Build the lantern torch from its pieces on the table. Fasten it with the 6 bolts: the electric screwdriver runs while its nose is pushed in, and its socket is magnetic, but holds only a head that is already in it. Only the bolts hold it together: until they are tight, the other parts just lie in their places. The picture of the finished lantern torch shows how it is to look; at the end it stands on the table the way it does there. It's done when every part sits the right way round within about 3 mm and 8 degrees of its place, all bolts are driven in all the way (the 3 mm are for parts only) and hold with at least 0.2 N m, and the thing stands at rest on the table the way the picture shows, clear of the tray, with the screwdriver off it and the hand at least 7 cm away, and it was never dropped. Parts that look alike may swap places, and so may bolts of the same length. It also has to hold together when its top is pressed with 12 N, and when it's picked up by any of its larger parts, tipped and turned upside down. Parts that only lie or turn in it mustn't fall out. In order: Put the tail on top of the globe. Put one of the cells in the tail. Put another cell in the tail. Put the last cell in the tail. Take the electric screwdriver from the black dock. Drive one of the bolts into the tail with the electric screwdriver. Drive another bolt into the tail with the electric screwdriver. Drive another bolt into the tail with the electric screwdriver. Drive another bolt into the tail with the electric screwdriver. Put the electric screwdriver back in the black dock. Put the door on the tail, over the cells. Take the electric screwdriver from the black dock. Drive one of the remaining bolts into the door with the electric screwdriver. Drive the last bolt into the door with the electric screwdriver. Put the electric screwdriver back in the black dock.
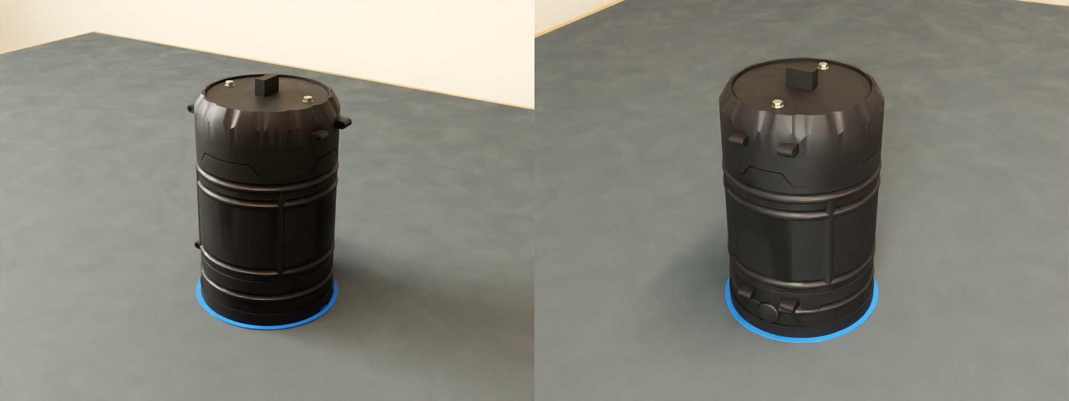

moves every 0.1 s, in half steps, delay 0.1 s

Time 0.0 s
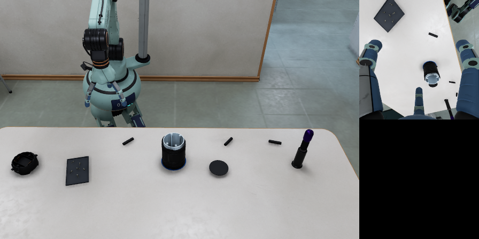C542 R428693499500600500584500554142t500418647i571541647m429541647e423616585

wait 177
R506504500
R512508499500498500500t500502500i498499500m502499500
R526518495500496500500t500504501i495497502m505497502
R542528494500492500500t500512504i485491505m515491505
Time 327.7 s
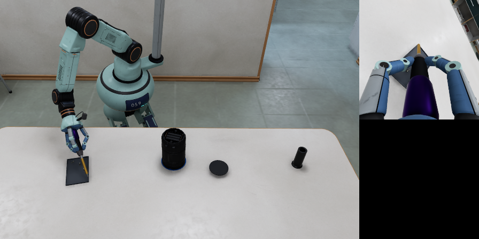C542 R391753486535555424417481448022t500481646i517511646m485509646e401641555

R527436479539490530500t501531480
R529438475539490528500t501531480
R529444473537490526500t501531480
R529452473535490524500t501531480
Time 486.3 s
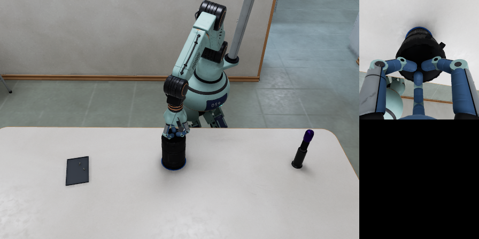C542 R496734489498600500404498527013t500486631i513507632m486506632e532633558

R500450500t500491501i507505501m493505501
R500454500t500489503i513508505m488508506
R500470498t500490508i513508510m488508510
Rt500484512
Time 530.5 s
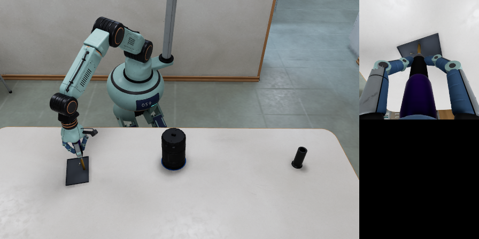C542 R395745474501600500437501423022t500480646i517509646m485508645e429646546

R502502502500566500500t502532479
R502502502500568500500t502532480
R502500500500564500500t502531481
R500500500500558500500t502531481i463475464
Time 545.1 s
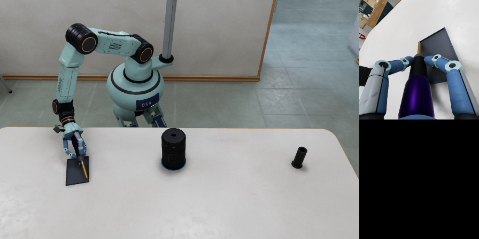C542 R390762486542543420451585520022t500480646i517509646m485509645e398657552

Rt503531481
Rt503531481
Rt503531481
Rt503531481
Rt503531481
Rt503531481
Rt503531481
Rt503531481
Rt503531481
R498498502t503531481
R496492504t503531481
R494486504t503531481
R498474500506500504500t503531481
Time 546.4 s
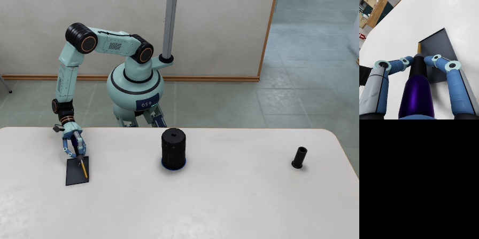C542 R390761487542543420451585520022t500480646i517509646m485508646e398657553

R502458496512498510500t503531481
R512444488519494517500t503532480
R521436481529492525500t503532480
R527430473537490531500t503532480
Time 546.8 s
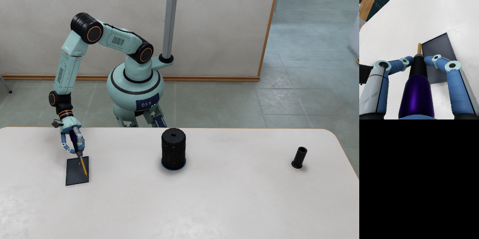C542 R391754485540552425445579526022t500480646i517509646m485508646e405647556

R535426467541488534500t503532480
R537430463543488534500t503532480i463475464
R536436459543488534500t503532480m530481476
R536442453543486532500t503532480
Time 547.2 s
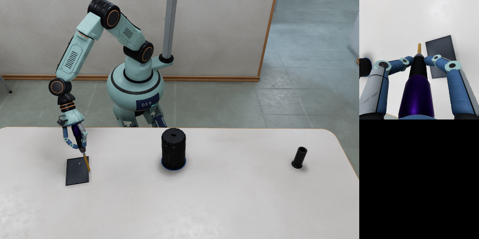C542 R398738479528583451424550541021t500480646i516509645m485509646e423633561

R536452451543484530500t503532480
R532464455541486528500t503532480
R528472457537488523500t503532480
R523480465531490519500t503531480
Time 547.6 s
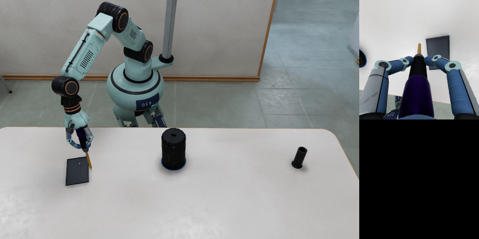C542 R405729469511598482411518543021t500480646i516509645m485508646e432635555

R519488473525492515500t503531480
R513492480518494509500t503531480
R508498488510496504500t503531480
R504498494t503531481i463474464
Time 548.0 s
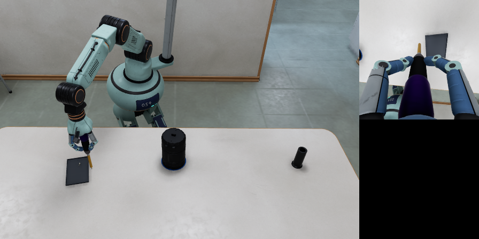C542 R409727464502600499408503539021t500480646i516509645m485508646e434644546

R502498500502500502500t503531481
Rt503531481
Rt503531481
Rt503531481
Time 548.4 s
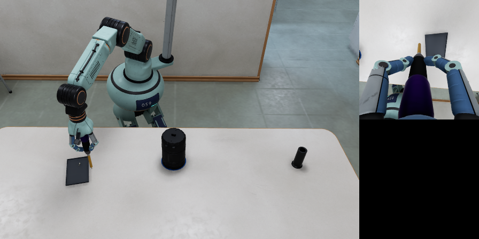C542 R409727464501600500408501539021t500480646i516509645m485508646e435645545

R500498500t503531481
Rt503531481m530482475
Rt503531481
Rt503531481i463475465
Rt503531481
Rt503531481
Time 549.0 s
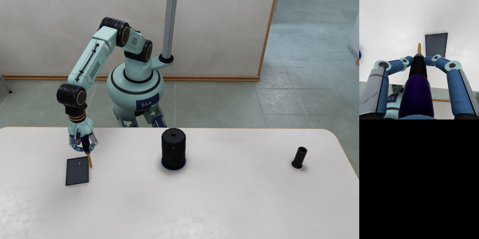C542 R409727464501600500408501539021t500480646i516509645m485509645e435645545

Rt503531481
Rt503531481
Rt503531481
Rt503531481
Rt503531481
Rt503531481m530481475
Rt503531481
Rt503531481
Rt503531481
Rt503531481
Rt503531481
Rt503531481
Rt503531481
Rt503531481
Rt503531481
Rt503531481
Rt503531481
Rt503531481
Rt503531481
R506496500t503531481
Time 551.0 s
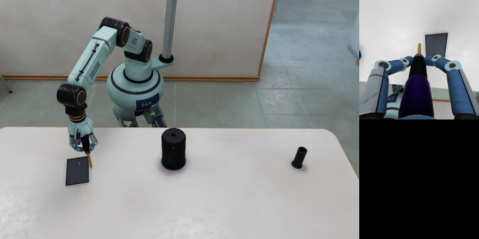C542 R409727464501600500408501539021t500480646i516509645m485508645e435645545

R514490503500498500500t503531481
R528482507500496500500t503531481
R544474512500494500500t503531481
R559468514500490500500t503531481
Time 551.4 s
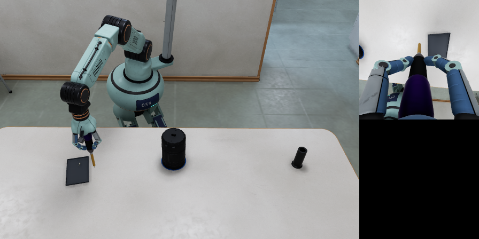C542 R413724465501600500407501537021t500480646i516509645m485508645e436644546

R571462517500486500500t503531481
R577460519502484498500t503531481
R579458517502484498500t503531481
R577460515500486500500t503531481
